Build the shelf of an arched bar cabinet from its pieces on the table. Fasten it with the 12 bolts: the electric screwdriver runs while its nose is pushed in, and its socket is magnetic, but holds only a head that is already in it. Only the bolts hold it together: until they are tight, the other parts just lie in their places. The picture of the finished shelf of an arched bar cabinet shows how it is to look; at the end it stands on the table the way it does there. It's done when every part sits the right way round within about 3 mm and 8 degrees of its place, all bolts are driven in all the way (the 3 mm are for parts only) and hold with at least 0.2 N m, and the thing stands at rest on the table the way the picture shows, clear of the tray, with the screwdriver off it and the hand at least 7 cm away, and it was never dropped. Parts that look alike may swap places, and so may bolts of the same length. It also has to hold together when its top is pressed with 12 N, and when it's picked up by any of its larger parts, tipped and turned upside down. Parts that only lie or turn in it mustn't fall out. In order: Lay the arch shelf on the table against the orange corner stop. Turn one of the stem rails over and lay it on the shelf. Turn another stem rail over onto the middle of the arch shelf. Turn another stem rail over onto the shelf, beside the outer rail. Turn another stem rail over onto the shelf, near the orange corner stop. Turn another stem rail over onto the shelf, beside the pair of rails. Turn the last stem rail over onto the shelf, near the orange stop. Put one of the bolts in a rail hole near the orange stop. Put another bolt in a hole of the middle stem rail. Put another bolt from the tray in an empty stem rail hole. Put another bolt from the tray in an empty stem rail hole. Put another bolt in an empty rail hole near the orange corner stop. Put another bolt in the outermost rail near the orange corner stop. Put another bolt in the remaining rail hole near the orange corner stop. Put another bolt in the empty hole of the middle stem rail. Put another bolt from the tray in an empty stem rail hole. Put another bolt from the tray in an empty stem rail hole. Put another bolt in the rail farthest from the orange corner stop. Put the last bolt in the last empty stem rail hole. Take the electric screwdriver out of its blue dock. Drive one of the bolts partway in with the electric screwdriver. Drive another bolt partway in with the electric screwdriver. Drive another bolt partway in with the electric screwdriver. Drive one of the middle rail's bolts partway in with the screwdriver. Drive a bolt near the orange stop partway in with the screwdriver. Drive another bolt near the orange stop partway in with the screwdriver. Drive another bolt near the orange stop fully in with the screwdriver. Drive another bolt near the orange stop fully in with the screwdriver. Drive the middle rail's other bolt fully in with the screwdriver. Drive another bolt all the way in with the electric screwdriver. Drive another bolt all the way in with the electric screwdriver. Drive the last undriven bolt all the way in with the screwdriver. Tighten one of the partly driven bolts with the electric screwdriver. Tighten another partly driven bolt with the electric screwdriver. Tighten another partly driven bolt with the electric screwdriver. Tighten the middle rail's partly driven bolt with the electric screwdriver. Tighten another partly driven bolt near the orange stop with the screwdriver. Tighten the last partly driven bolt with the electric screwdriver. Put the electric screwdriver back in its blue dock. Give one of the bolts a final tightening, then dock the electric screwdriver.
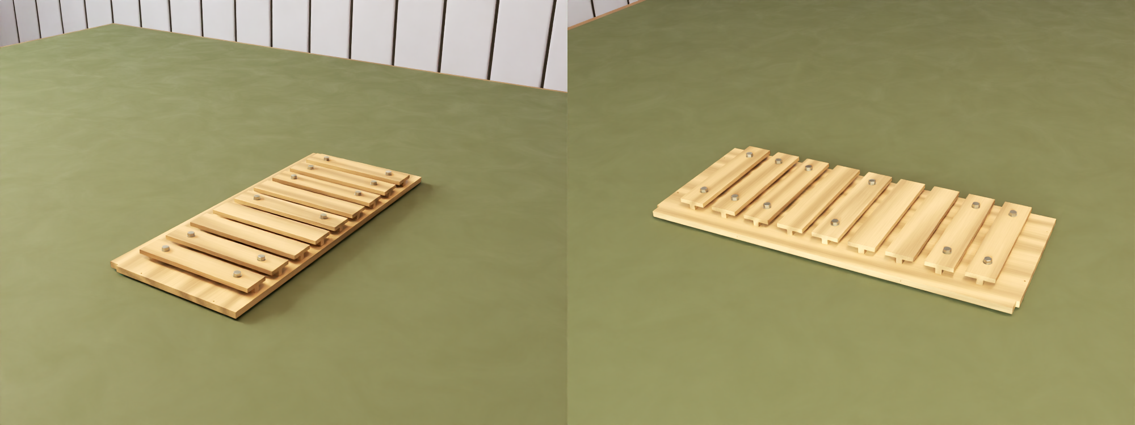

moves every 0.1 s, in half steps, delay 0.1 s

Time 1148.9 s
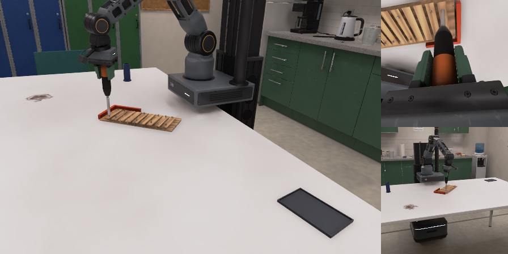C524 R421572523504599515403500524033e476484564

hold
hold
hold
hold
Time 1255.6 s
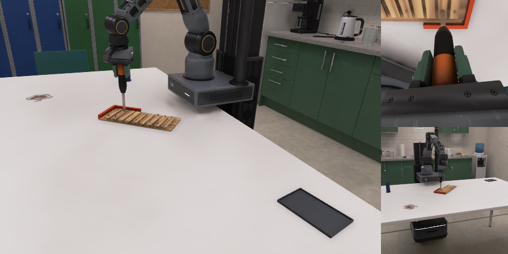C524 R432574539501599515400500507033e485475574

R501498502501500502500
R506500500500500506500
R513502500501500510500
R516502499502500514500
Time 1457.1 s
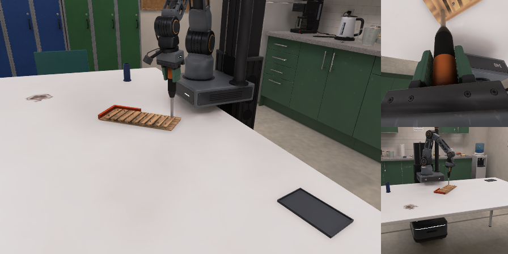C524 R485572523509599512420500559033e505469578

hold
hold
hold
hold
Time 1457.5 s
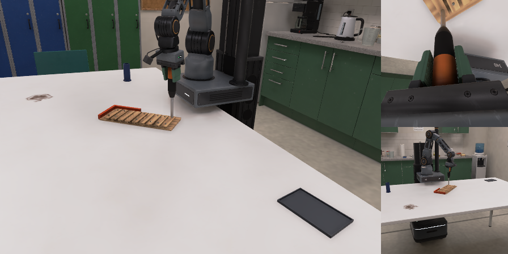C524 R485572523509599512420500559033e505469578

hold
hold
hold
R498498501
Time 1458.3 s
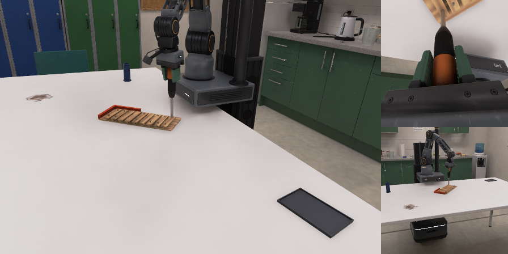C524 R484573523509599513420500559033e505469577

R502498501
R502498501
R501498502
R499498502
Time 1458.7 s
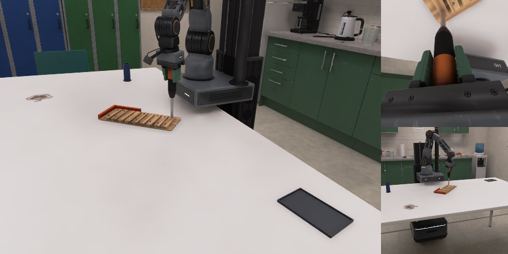C524 R485573523509599513420500559033e505469578

hold
R498496501
hold
R498498499
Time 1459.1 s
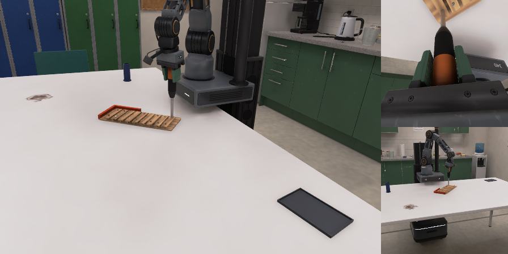C524 R485573524509599513420500559033e505469578

R497498497
R499498498
R502498501
hold
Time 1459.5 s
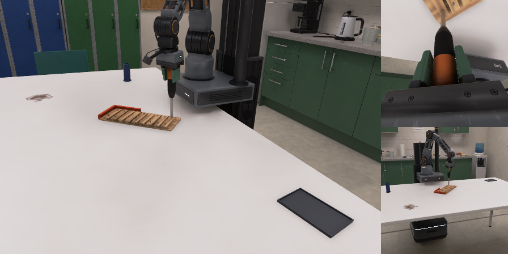C524 R484573523509599512420500559033e505469577

R501500502
hold
R500498500
hold
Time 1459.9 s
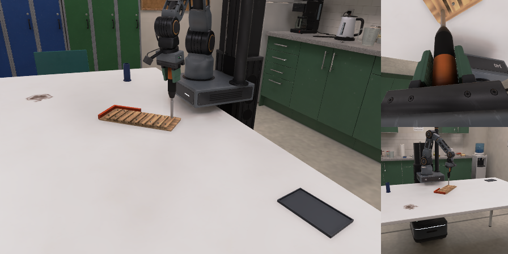C524 R485573524509599512420500559033e505469578

hold
hold
hold
hold
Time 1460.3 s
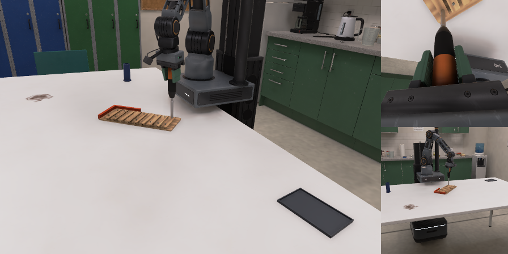C524 R485573524509599512420500559033e505469577

hold
hold
hold
hold
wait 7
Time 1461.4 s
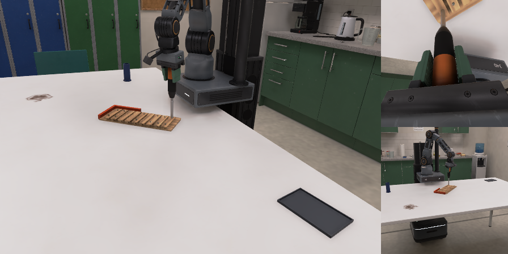C524 R485573524509599512420500559033e505469577

hold
hold
hold
hold
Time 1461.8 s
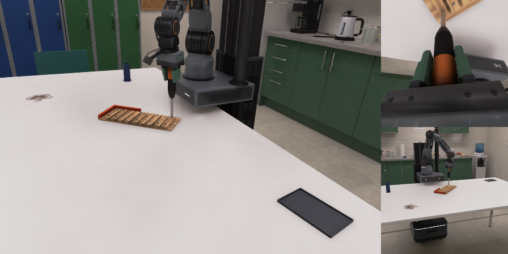C524 R485573524509599512420500559033e505469577

hold
R500500500
R500502500
hold
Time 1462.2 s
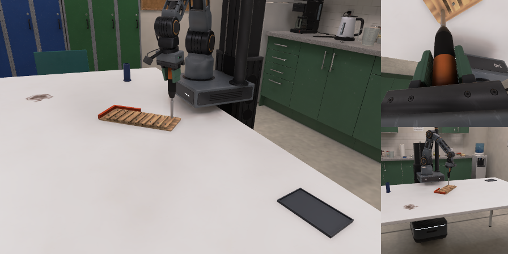C524 R485573524509599513420500559033e505469577

R500504500
R500506500
R500506500
R500508500
hold
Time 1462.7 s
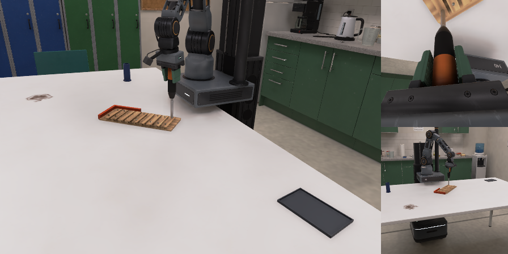C524 R485573523509599513420500559033e505469577

hold
hold
R501506502
hold
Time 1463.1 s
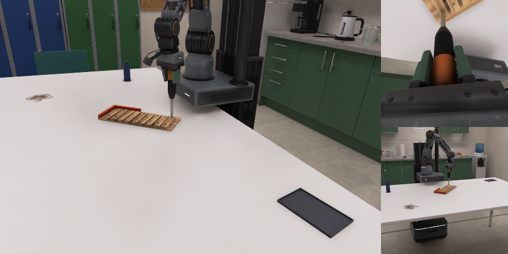C524 R485574523509599513419500559033e505469577

hold
hold
hold
hold
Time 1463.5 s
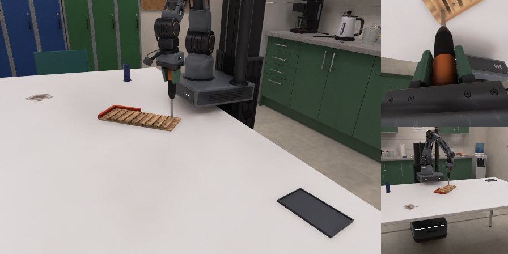C524 R485574524509599512420500559033e505469577

hold
R500504500
hold
hold
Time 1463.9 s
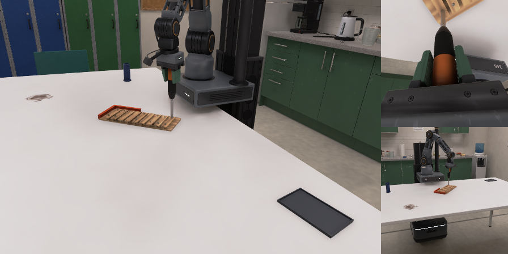C524 R485574523509599513420500559033e505469577

hold
hold
hold
hold
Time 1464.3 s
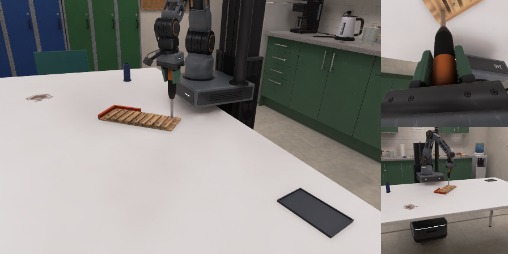C524 R485574523509599513420500559033e505469577

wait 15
R500500500
R500496500
R500494500
R500494500
hold
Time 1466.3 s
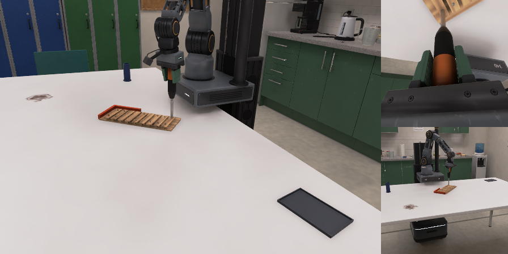C524 R485573523509599513420500559033e505469577

hold
hold
hold
hold
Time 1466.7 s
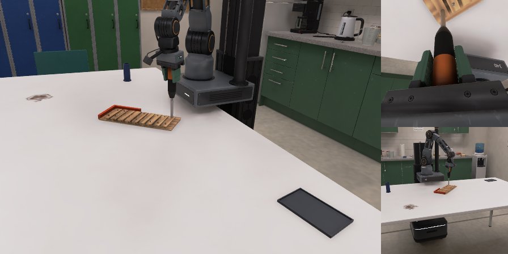C524 R485573523509599512420500559033e505469577

hold
hold
hold
hold
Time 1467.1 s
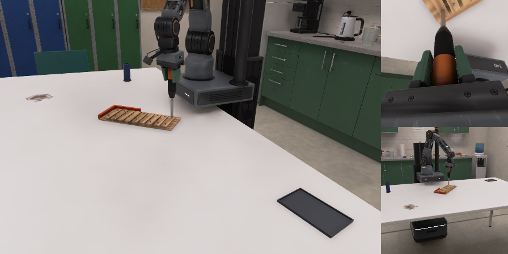C524 R485573523509599512420500559033e505469577

hold
hold
hold
hold
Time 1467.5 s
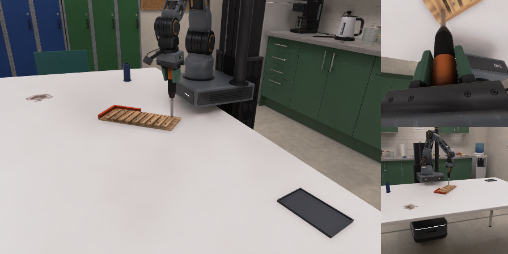C524 R485573523509599512420500559033e505469577

hold
hold
hold
hold
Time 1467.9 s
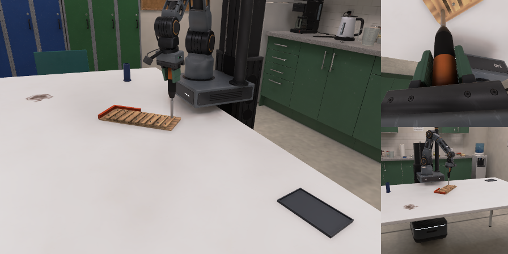C524 R485573523509599512420500559033e505469577

hold
hold
hold
hold
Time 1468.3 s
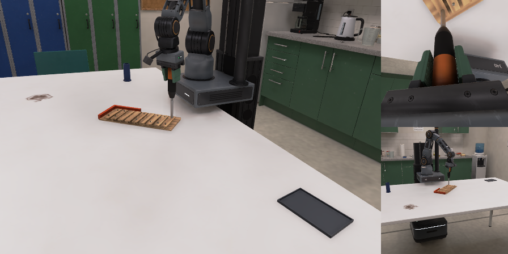C524 R485573523509599512420500559033e505469577

hold
hold
hold
hold
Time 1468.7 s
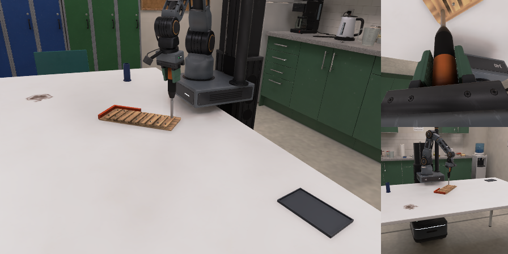C524 R485573523509599512420500559033e505469577

hold
hold
hold
hold
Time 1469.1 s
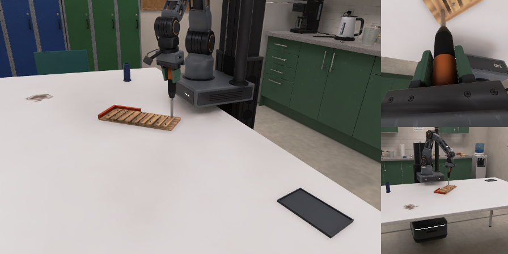C524 R485573523509599512420500559033e505469577

hold
hold
R498498501
R498498499
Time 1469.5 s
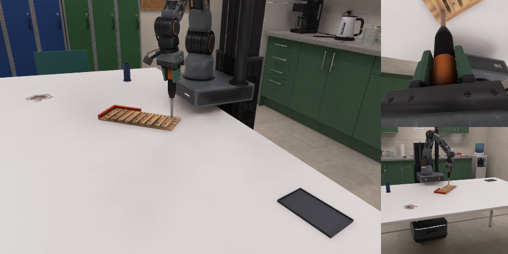C524 R484573523509599512420500559033e505469577

hold
R502498499
hold
R504496501
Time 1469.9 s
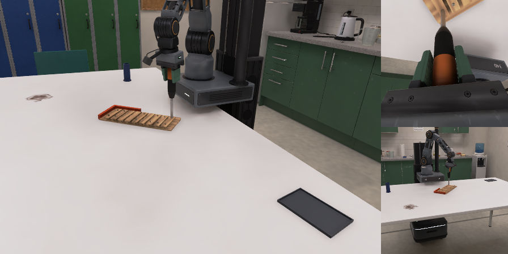C524 R484573523509599512420500559033e505469577

R503496503
R501498504
R499498502
R499498502
